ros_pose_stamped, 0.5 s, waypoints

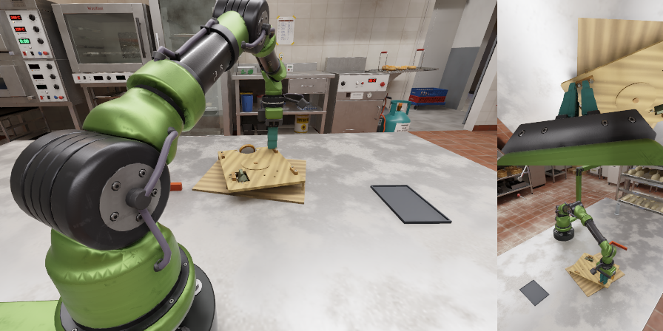R 532 -219 57, 0 0 -100, -100 5 0, 11. Camera -174 -122 314, 90 -2 -43, -3 -100 -1
pose: {position: {x: 0.5318, y: -0.2186, z: 0.0573}, orientation: {x: 0.689, y: -0.725, z: 0.002, w: 0.001}}
gripper: {position: 0.0114}

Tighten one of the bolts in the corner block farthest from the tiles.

pose: {position: {x: 0.5297, y: -0.2205, z: 0.0573}, orientation: {x: 0.851, y: -0.524, z: 0.002, w: 0.005}}
